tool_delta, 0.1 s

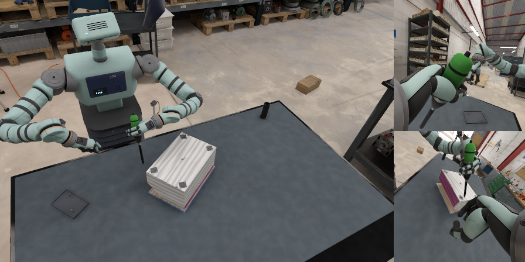R -393 855 749, -2 98 20, 100 1 7, 4, tips 15 27 90, 15 52 92, 5 36 63. L -253 811 830, -89 46 -1, 18 37 91, 0, tips 12 -34 103, 17 -39 103, 4 -37 101. Base. Camera 1151, 4 69 72, 100 -5 0

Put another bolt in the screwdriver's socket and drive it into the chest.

R500500500500500500501t500500500m500500500 L491485469505510478500t505481492i498519489m500501499 B500500500
